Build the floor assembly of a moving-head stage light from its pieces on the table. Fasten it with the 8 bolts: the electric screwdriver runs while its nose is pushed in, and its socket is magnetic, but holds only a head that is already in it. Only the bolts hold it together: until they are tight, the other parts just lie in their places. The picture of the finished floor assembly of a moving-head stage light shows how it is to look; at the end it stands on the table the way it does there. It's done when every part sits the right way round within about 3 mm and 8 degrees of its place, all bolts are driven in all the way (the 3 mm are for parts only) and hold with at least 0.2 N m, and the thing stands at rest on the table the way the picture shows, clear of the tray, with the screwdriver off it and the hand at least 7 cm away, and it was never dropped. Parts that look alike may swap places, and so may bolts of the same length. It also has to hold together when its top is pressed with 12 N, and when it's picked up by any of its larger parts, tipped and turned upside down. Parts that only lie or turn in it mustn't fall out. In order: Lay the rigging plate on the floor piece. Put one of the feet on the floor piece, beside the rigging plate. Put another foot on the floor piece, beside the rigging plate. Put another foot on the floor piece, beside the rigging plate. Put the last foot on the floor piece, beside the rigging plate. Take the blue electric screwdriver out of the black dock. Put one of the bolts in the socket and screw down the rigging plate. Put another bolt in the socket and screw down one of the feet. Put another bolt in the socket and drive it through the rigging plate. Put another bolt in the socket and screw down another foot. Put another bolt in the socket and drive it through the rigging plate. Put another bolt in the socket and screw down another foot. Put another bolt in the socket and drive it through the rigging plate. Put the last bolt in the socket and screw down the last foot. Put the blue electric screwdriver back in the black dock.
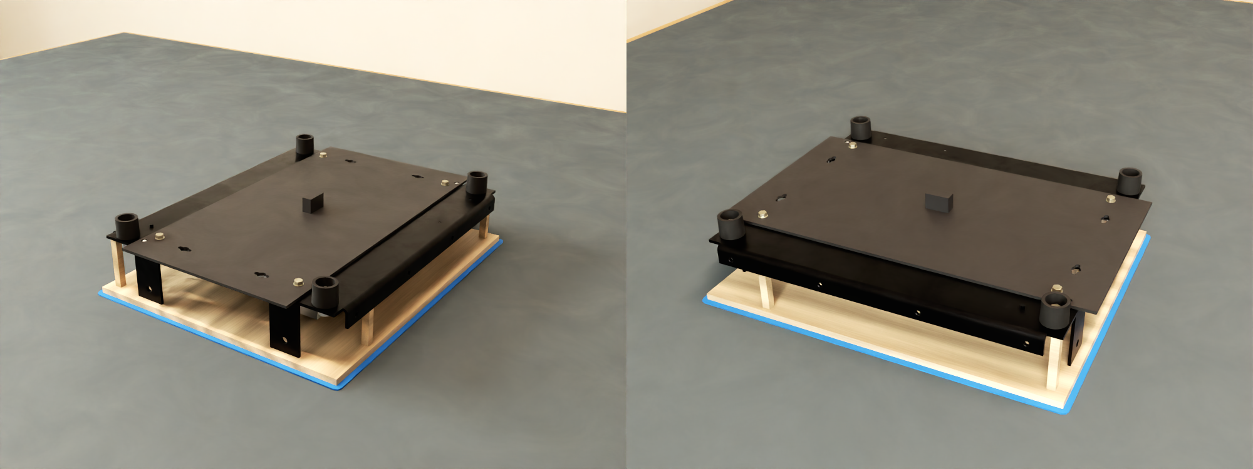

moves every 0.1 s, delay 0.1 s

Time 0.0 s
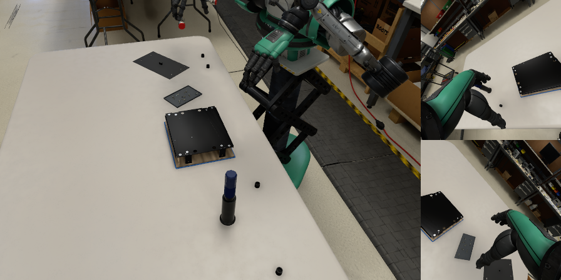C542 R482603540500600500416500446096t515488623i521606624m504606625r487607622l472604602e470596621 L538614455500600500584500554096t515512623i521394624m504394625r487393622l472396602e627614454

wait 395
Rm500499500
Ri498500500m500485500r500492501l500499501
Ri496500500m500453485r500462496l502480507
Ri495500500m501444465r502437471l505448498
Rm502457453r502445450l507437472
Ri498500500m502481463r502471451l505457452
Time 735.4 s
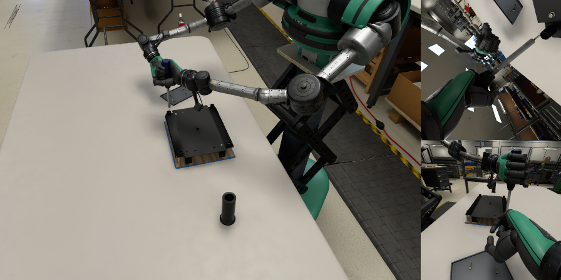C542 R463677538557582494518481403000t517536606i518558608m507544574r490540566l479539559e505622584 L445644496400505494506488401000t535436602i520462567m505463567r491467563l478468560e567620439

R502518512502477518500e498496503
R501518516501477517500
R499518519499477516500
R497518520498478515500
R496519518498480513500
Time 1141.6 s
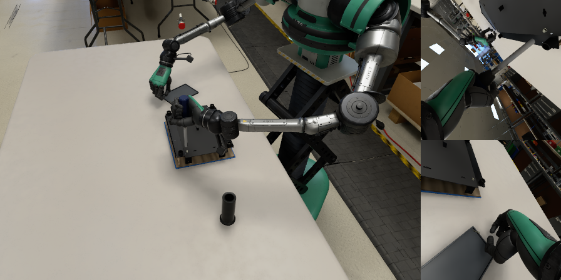C542 R450693534500600501459501409000t517536606i518558608m507543574r490540566l479539560e522628608 L464646444400507493506487401000t535436602i520462567m506463567r491467563l478468560e595619416

R516509493500493500500
R513511494500494500500
R507509497 Ll500490487
R502506499
hold
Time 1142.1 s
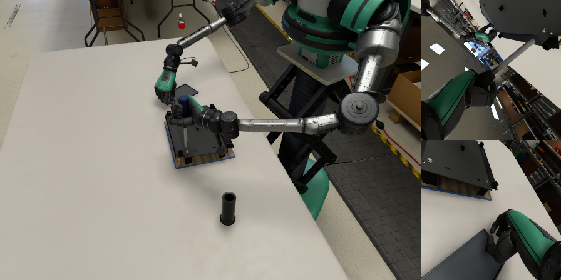C542 R455698532499600501465501406000t517536606i518558608m507543574r490540566l479539560e523630607 L464646444400507493506487401000t535436602i520462567m506463567r491467563l478468560e595619416

R500500501
R501499502
R502500503
R502500503
R501500503
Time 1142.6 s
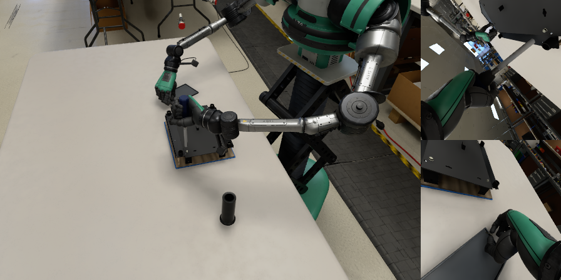C542 R455698533499600501465500406001t517536606i518559609m507543574r490540566l479539560e524629608 L464646444400507493506487401000t535436602i520462567m506463567r491467563l478468560e595619416

R501499503i500500499
R501500503
R501500502
Ri500497498
Ri501497498
Ri501496498
Lr498490491
Ri501495498
hold
Ri501494498
hold
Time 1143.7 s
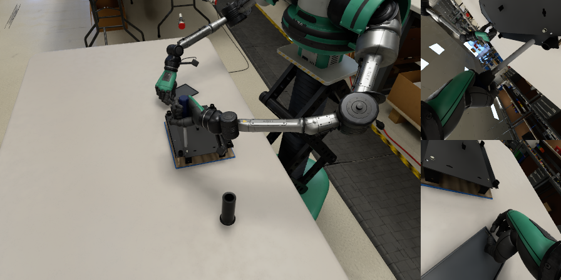C542 R455698533500600501465501406001t517535606i518560609m507543574r490540566l479539560e524629608 L464646444400507493506487401000t535436602i520462567m506463567r490467563l478468560e595619416

Ri501495497
Lm499491492
hold
Ri499500501 Lr499490490
Ri499501502l500500499 Ll500491486
R500500500t500502498i500499500m500500498r500500498l500500498
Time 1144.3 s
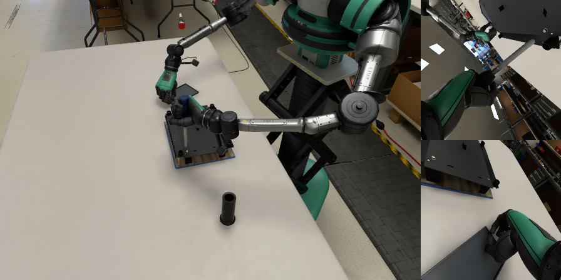C542 R455698533500600501465501406000t517536606i519556607m507543574r490540566l479539560e524629608 L464646444400507493506487401000t535436602i520462567m505463567r490467563l478468560e595619416

R500501500t501505497i501496498m500500497r500500497l501500497
R501502500t501505498m500500497r500500497
Rm500500497r500500497l501501497 Lm500491492
R501501501t500498502i499504503m499500502r500500502l500500502
R501501502t499497503i498505504r500500502l500500502
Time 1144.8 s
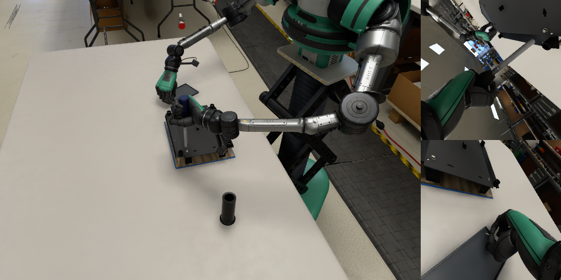C542 R455698533499600501465500406000t518540604i520553605m507544571r490540562l479539556e524629608 L465645444400507493506487401000t535436602i520462567m505463567r490467562l478468559e595619416

R501502503i498506504m500500502l500500502
R501501503m500500502r500500502l500500501 Lr499489491
R501502504m500500501r500500501l500500501
R501502504
R501502504i499502502
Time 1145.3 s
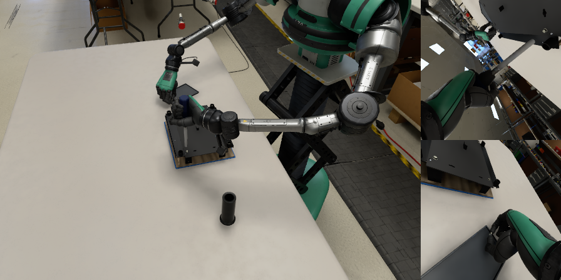C542 R456698534499600500465500406000t517537607i518557608m506543574r490540566l479539559e524629609 L465645444400507493506487401000t535436602i520462567m505463567r491467563l478468560e595619416

R502502504500505499500
R502502504500512499500
R502502505501517500500
R502501505501518500500t500501499
R503501504500518500500i500500501
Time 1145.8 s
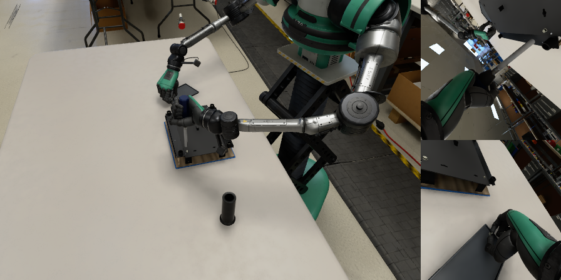C542 R456698536500600501447500415000t517537607i518558609m506543574r490540566l479539559e527629612 L465646444400507493506487401000t535436602i520462567m505463567r491467563l478468560e595619416

R503502504500518500500i500499501 Lm500491491
R502501503500518500500i500499500
R502500503500518500500i500499500
R502500504501518500500 Ll500490487
R502501504501518500500i500499499
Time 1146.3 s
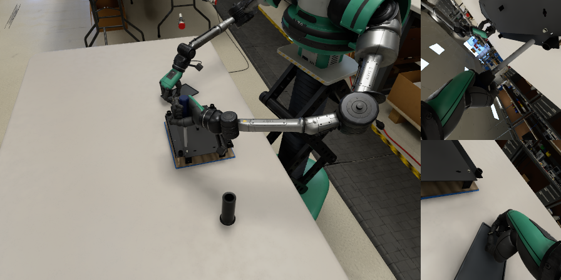C542 R457698538500600500425500434000t517538606i518557609m506543574r490540566l479539559e534633613 L464646444400507493506487401000t535436602i520462567m505463567r491467563l478468560e595619416

R502501503500518500500
R503501503500518500500 Lr499490490
R503500504501518500500
R503501504501518500500
R502501503500518501500
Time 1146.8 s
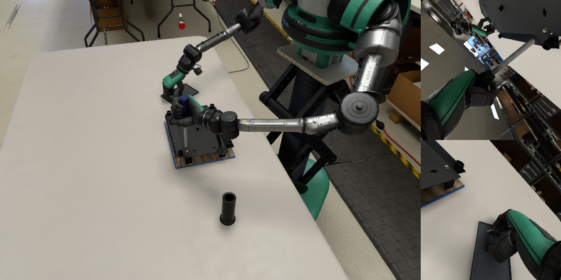C542 R458698540500600501407500462000t517538606i518557608m506543574r490540566l479539559e541640608 L465646444400507493506487401000t535436602i520462567m505463567r491467562l478468560e595619416

R503501503500518500500
R503501504501518500500
R503502504501517500500
R503501504500517500500
R503501504500518500500
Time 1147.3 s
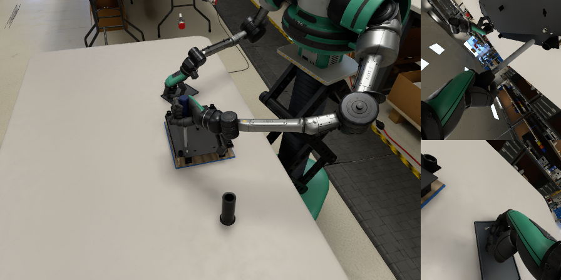C542 R460699542500600500400500497000t517538606i519557608m506543574r490540566l479539559e548646601 L465646444400507493506487401000t535436602i520462567m505463567r491467562l478468560e595619416

R503502504501518500500 Lm500491492l499491487
R503502504501518500500
R503501504501515500500
R504501504500511499500
R503502503500507499500
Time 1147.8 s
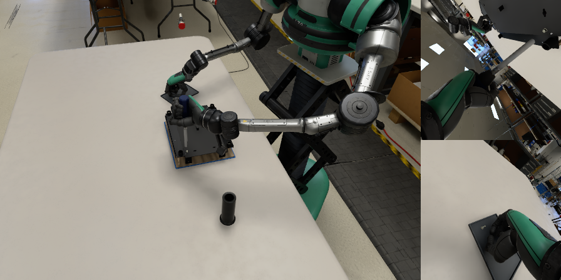C542 R461699544499600500403499523000t517538606i519556608m506543574r490540566l479539559e551649593 L465646444400507493506487401000t535436602i520462567m506463567r491467562l478468560e595619416

Ri500501501 Ll500490487
hold
hold
hold
Re515508480
Lr499489491
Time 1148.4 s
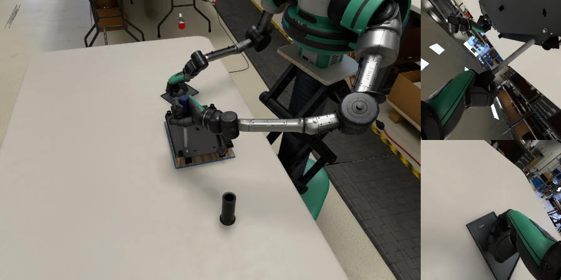C542 R461699544500600500404500528000t517538606i519556607m506543574r490540566l479539559e553651590 L465646444400507493506487401000t535436602i520462567m506463567r491467562l478468560e595619416

hold
Ri499501501
hold
hold
Ri499501502
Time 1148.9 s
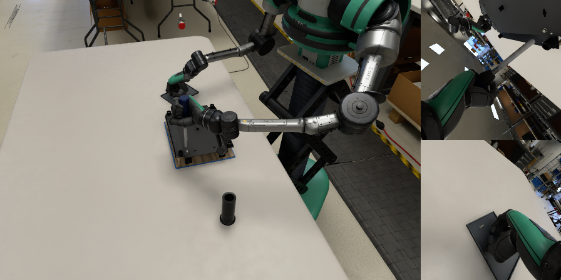C542 R461699544500600500404499528000t517538606i518557608m506543574r490540566l479539559e555652588 L465645444400507493506487401000t535436602i520462567m506463567r490467562l478468560e595619416

hold
hold
hold
Ri499502501
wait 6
Ri499502502 Lr498490490
hold
hold
hold
hold
Lm499491492
Ll499490488
hold
Lr499490491
hold
hold
hold
hold
hold
Lm500491492
Ll500491487
hold
Lr500490490
hold
hold
hold
hold
Lm500491491
Lr499490490
hold
hold
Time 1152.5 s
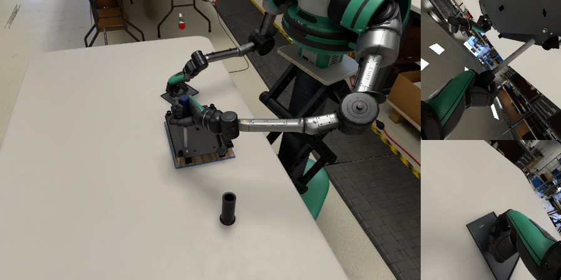C542 R461699544500600500404499528000t517538606i518557608m506543574r490540566l479539559e555652588 L465645444400507493506487401000t535436602i520462567m505463567r491467563l478468560e595619416

hold
Lr498490491
hold
hold
hold
hold
Ll500491486
hold
hold
hold
hold
Lr499490490
Ll500490487
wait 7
Li500493492
hold
hold
hold
hold
Lr499489491
Li501493492
hold
Lm500491492
hold
hold
hold
hold
hold
hold
R500501501
R500498501
R500494500
R499489498 Ll499491487
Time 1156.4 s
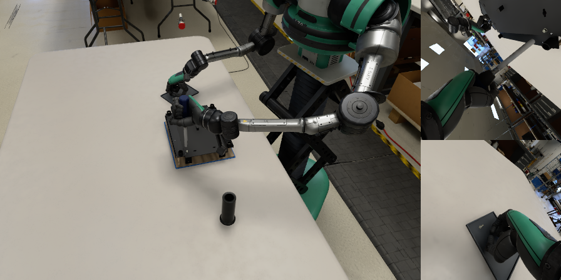C542 R462698544500600501404500528000t517538606i518558609m506543574r490540566l479539559e555652588 L464646444400507493506487401000t535436602i520462567m506463567r491467563l478468560e595619416

R497485494t500503501i501494499
R495485488t500504500i501493498 Lr499490490
R493488481t500504500i501493498
R492494478t500500499i500498499
R492501480t501502499i501497498m500500499r500500499l500500499 Ll500490487
